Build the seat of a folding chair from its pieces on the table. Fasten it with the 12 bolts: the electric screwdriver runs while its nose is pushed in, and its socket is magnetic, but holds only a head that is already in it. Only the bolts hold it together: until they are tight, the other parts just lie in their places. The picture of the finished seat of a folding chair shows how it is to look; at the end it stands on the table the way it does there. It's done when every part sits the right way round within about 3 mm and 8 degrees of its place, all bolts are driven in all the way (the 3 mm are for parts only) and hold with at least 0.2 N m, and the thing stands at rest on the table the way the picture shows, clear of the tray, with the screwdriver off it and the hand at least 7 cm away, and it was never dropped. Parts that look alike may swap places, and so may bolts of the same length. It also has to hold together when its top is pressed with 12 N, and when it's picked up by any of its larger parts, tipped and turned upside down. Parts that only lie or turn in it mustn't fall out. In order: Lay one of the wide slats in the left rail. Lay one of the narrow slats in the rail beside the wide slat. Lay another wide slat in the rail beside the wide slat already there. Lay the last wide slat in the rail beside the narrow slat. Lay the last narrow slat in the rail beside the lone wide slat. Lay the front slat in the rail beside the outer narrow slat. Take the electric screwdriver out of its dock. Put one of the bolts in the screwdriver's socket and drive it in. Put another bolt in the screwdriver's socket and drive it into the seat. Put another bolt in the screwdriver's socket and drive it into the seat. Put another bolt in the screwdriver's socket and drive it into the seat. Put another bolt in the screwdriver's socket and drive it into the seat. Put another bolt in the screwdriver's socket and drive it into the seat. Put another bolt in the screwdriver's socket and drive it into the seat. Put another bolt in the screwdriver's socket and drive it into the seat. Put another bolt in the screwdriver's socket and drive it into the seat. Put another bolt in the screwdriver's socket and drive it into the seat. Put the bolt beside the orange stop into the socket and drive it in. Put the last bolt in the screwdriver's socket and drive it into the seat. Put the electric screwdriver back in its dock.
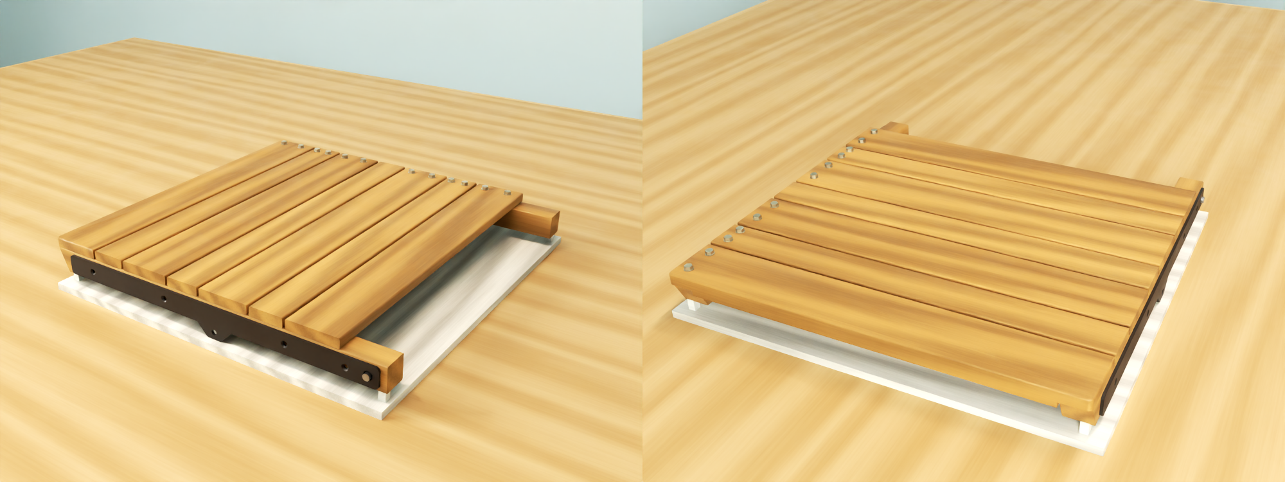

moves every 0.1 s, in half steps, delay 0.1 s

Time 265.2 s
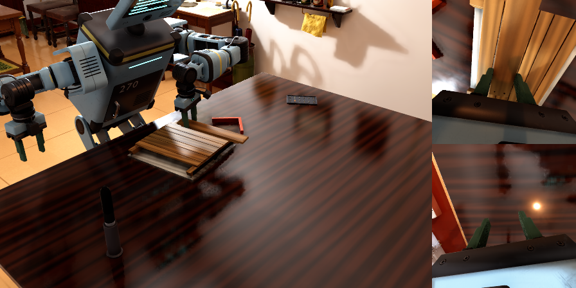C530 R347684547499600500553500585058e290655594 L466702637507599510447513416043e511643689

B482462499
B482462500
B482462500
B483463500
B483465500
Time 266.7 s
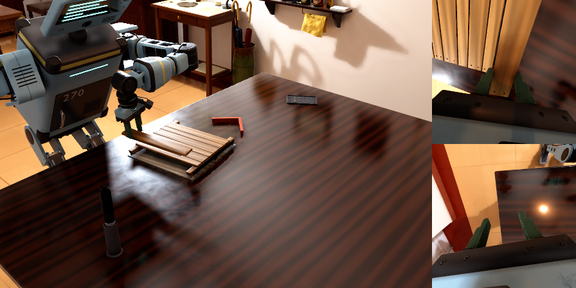C530 R300684527499600500553500585058e245655575 L419701617507599510447513416043e466643670

hold
hold
hold
hold
hold
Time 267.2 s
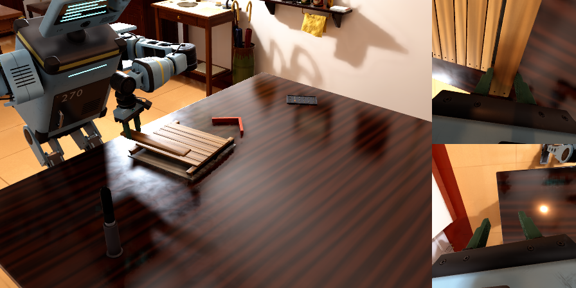C530 R299684527499600500553500585058e244655575 L419702617507599510447513416043e465643669

hold
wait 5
L500502500
L503506501
L508514505
L517530511
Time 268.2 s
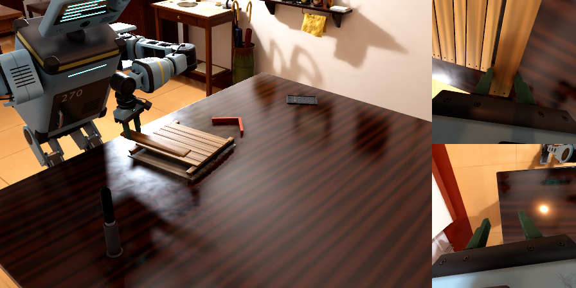C530 R299684527499600500553500585058e244655575 L419702617507599510447513416043e465644669

L519542514
L518546512
L513544508
L507538503
L502528499
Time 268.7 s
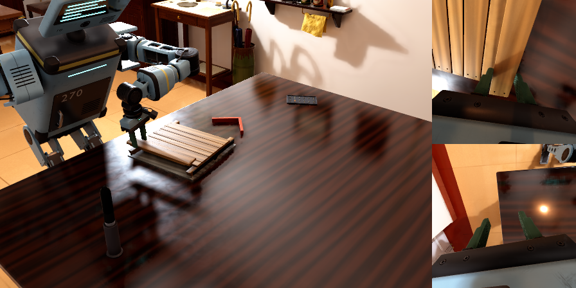C530 R299684527499600500553500585058e244655575 L423714620507599511447513416043e468650673

L500518500
L501510502
L501504502
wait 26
L500500500
L501502502
L499504503
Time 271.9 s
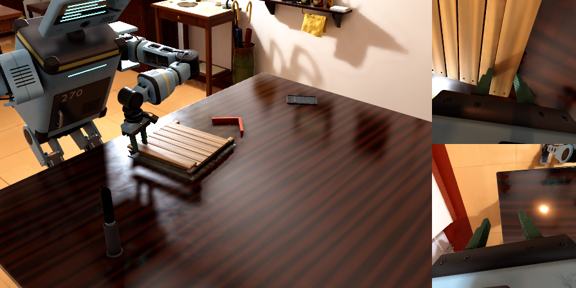C530 R299684527499600500553500585058e244655575 L423717620507599510447513416043e468652673

L499506503
L500508500
L500510500499502503500
L500508500
L502506499
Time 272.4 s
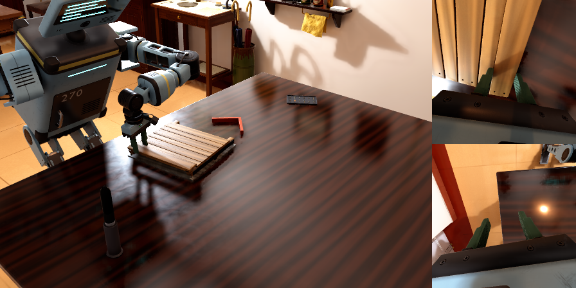C530 R299684527499600500553500585058e244655575 L423719620506599510446512417043e468654674

hold
L500508500
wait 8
L502506499
L502502499
L503500498
hold
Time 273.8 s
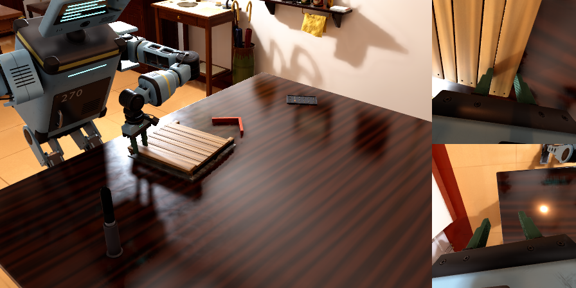C530 R299684527499600500553500585058e244655575 L423719620506599510446512417043e468654674

hold
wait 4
L500498500499498498500
L500500500
L500502500
L498504501500500500500
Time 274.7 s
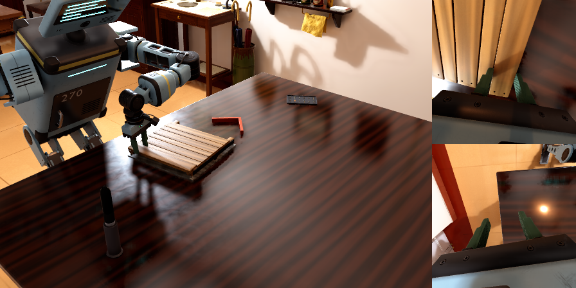C530 R299684527499600500553500585058e244655575 L423719620506599510446512417043e468654674

L498504501
hold
hold
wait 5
L500500500501500502514
L500500500501500502506
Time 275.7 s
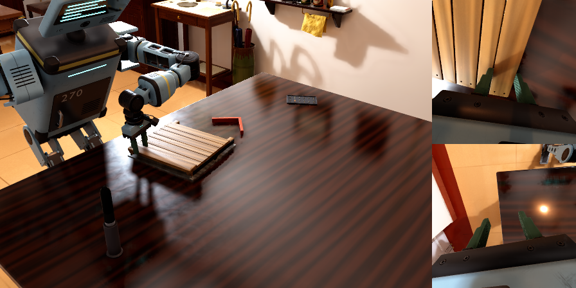C530 R299684527499600500553500585058e244655575 L423720620507599510446512417043e468654674

hold
L500500500500500500495
hold
hold
hold
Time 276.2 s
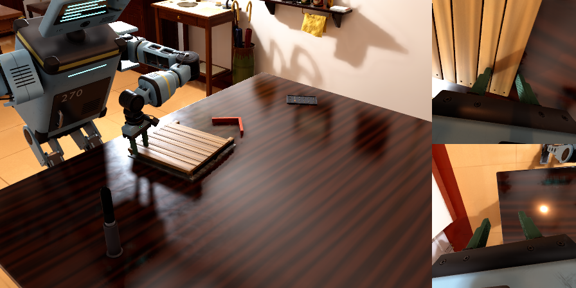C530 R299684527499600500553500585058e244655575 L423720620506599510446512417051e468654674

L500496500
L502490499
L503482498500500500503
L508474495
L518464488497500502500
L530450483495500503506
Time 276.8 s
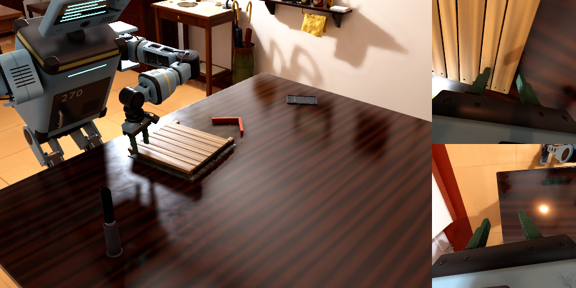C530 R299684527499600500553500585058e244655575 L424715619506599510446511417054e468651675

L540436477495500503500
L546430472495500503507
L550428470492500503500e508460516
L549434473492500503507
L540444474495500503500
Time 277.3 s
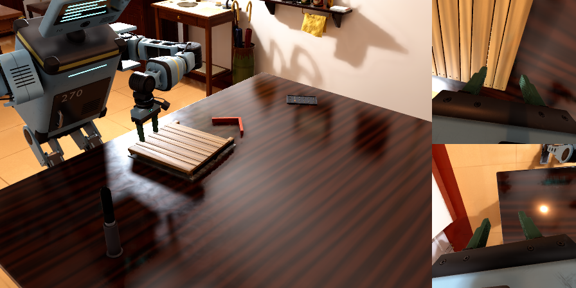C530 R299684527499600500553500585058e244656574 L435700613503600504446505416067e470644678

L531458478495500503500
L519474485
L512484492
hold
hold
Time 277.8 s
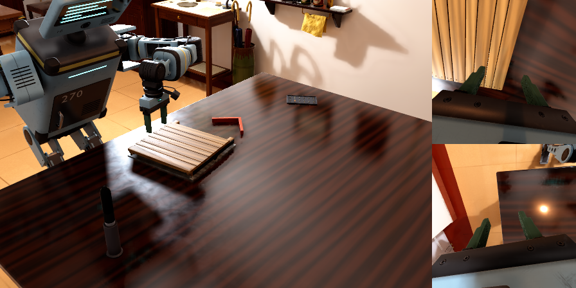C530 R299684527499600500553500585058e244656574 L442689608501600501446501416074e470639679

hold
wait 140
R503500498499500498500
R506502494496500498500
R509502492494498499500
R511502491493498497500
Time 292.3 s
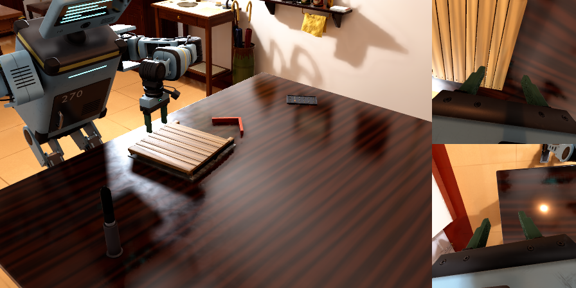C530 R299684526500600499553501585058e244656574 L442689608501600501446501416074e470639679

R513502487492498495500
R515502483490498495500
R520502482490496495500e506510494
R523502480488496493500
R525500476486496493500e507514496
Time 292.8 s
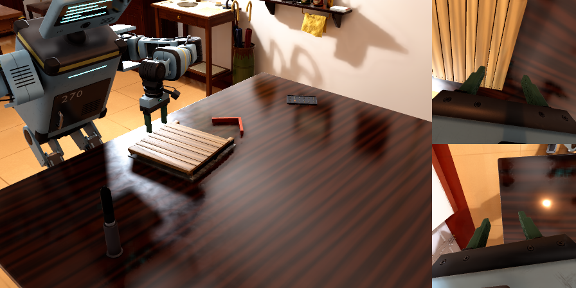C530 R304684522505599490550506586058e245658573 L442689608501600501446501416074e470639679

R530500476483494492500 L500498500
R533498474480494491500e507514493 L500500500
R535498473480494491500
R540488469479492490500e512516490
R543484467476490489500
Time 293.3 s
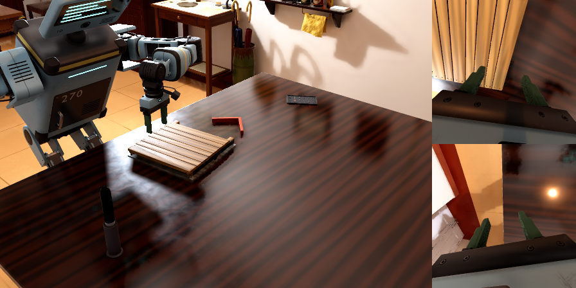C530 R312684516512596476547516587058e247661572 L442690608501600501446501416074e470639679

R546484468474490489500e512516490
R549482468474490489500
R552472466472490487500e515518486
R553466468470488486500e517518486
R557462470468486487500e516516487
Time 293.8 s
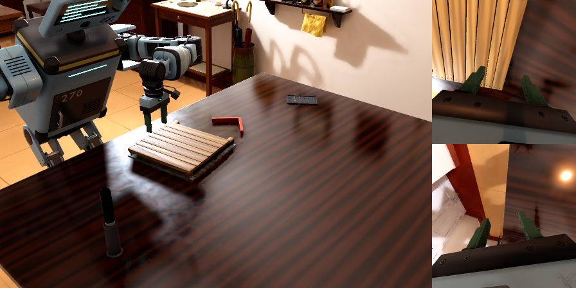C530 R326678506527584453541534585058e251665567 L442689608501600501446501416074e470639679

R561456472465486487500e517512486
R562450474464486485500e517512486
R563442476461484485500e517512486
R565432479460484483500e519512485
R567424482456484481500e521512484
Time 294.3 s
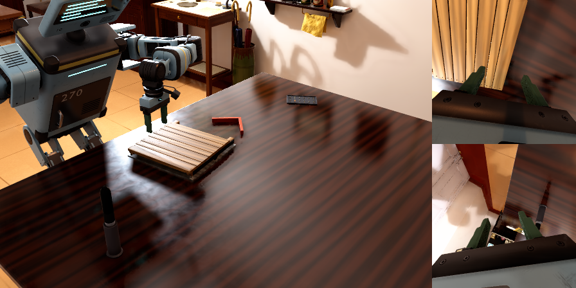C530 R341666500542563435536554576058e255667564 L442689608501600501446501416074e470638679

R567418485454484480500e521512484
R564412489451484479500e522510483
R563400495450482478500e522510483
R562396503447480477500e525510484
R561392513444480477500e525510484
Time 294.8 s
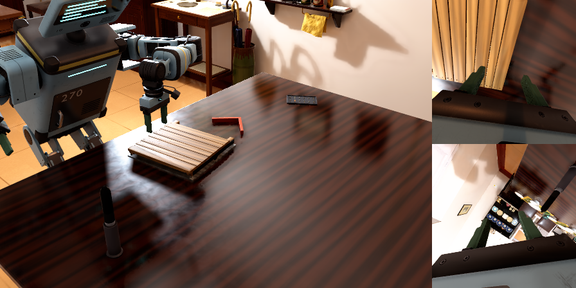C530 R361639497563518425538577550058e263669558 L442689608501600501446501416074e470638679

R557394525441478479500
R556396538439476480500
R553404552439474483500
R551414564436472487500
R551428574437472491500e528502481
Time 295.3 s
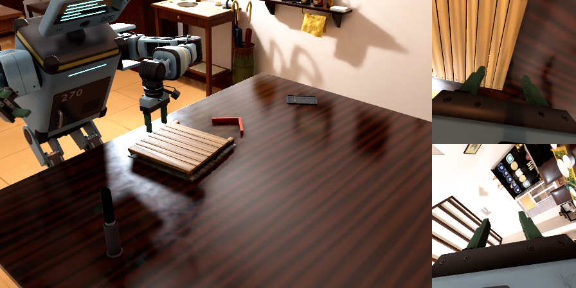C530 R375614505576472442545587517058e269670554 L442689608501600501446501416074e470638679

R551444586436470497500
R551462596435470502500
R549480602434470505500
R548500603436470511500e527488483
R545518599436472515500
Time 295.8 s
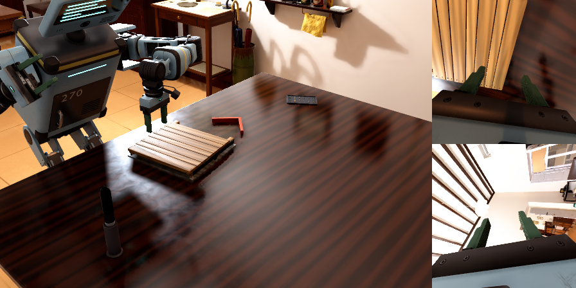C530 R388601529585449490548584476058e276668549 L442689608501600501446501416074e470639679

R544536593437476520500
R540546579440480522500
R534554566443482525500e520474487
R528560551445486526500
R524564537448490527500
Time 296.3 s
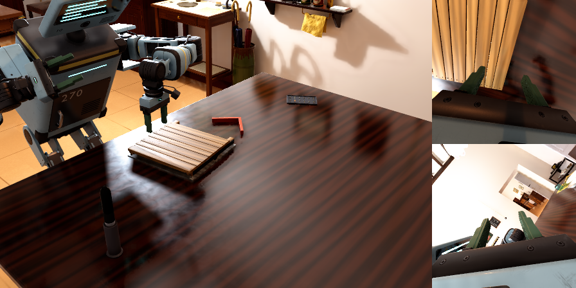C530 R399611552590472533543569441058e283662545 L442689608501600501446501416074e470639679

R519566526448494527500
R513564513449496528500e507464493
R507564500452498529500
R502562489454500528500e504468495
R499564479456502528500
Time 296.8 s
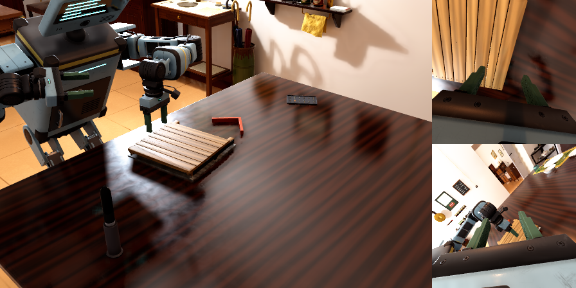C530 R404628558590514541532543416058e286655543 L442689608501600501446501416074e470638679

R493556471458504527500e501470497
R490552463459506529500
R485546455462508530500e500470500
R480542451464510528500
R476536449467510526500e497472502
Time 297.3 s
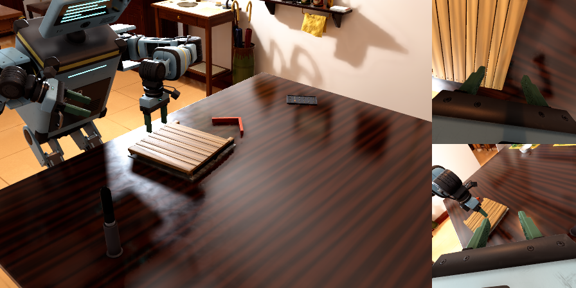C530 R402643549582551525521514403058e287647542 L442689608501600501446501416074e470638679

R473534448469510525500 Le503510501
R472522446470512524500e497476502
R470522446472514523500 Le501506502
R468508447473514520500e492470505 L501494497497500499500
R467518450478512521500 L499508503e503510501
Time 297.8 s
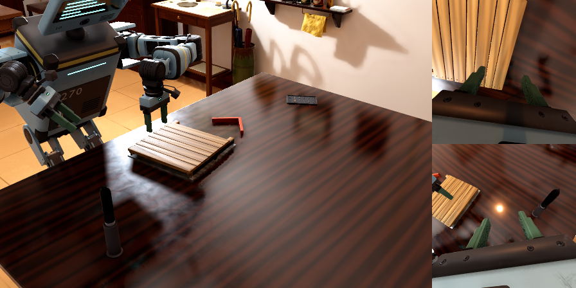C530 R393652533568573496509486401058e286641543 L442689608501600501446501416074e470638679

R469502453479512519500e495478503
R470508458481512519500 Le502508499
R471492459481512515500e493476504
R470508465485512514500 Le502510499
R475492469485510510500e492480505 L501494497
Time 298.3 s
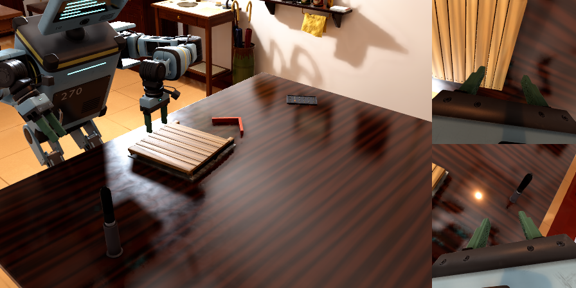C530 R385653522554581477502471404058e286638543 L442690608501600501446501416074e470638680

R476506475489508512500 Le501512497
R480490477490508507500e496484505
R484504482494506509500
R487492484493506504500
R491500489496504505500
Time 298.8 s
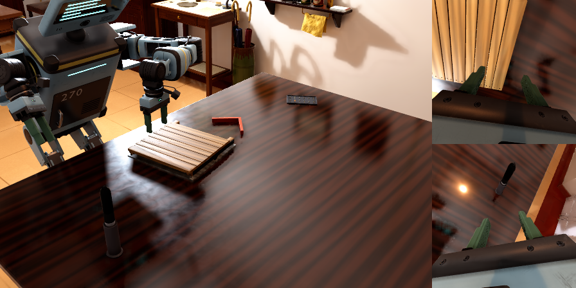C530 R380651515545582464498461408058e284635544 L442689608501600500446501416074e471639679

R494502494
hold
hold
hold
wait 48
B507503500
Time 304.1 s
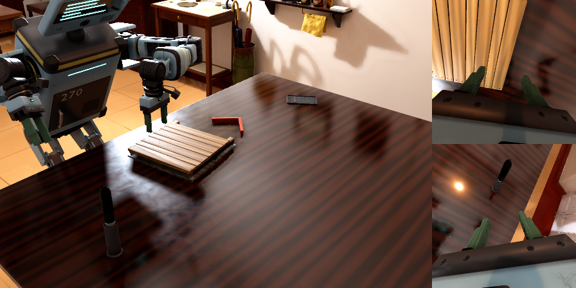C530 R378651513543582462497459409058e284635544 L442689608501600500446501416074e470639680

B520507500
B534512499
B545517499
B552520499
B553520499
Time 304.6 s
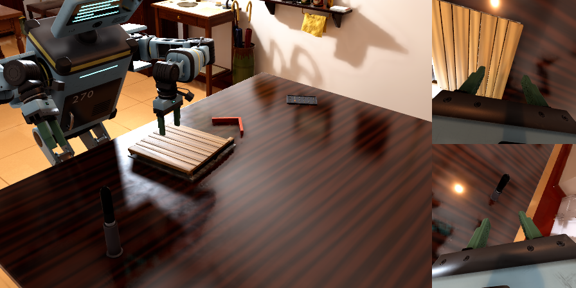C530 R394651507543582462497459409058e297635539 L458689602501600500446501416074e483639674

B549518499
B541515499
B530511499
B515506500
hold
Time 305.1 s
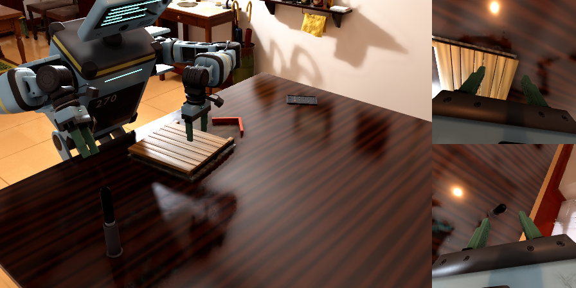C530 R416652498542582462497459409058e321635530 L481689592501600500445501416074e508639664

hold
hold
hold
hold
hold
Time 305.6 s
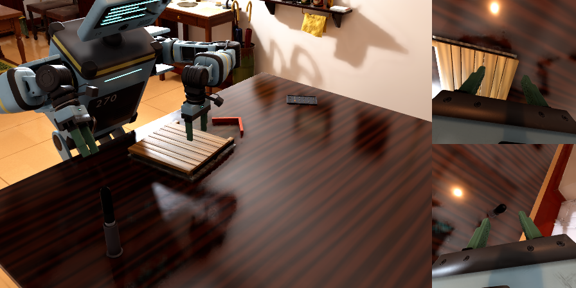C530 R415651499543582462497459409058e321635530 L480689593501600500445501416074e508639664

hold
hold
hold
hold
hold
hold
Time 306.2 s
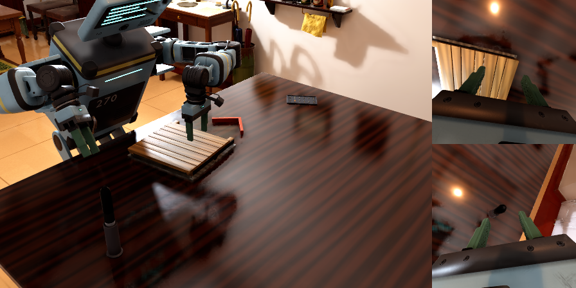C530 R415651499543582462497459409058e322635530 L480689593501600500445501416074e508639664

R502504499503498505500
R505510497507496510500
R511516491509492518500
R511522483514488525505
R515528479520486530500
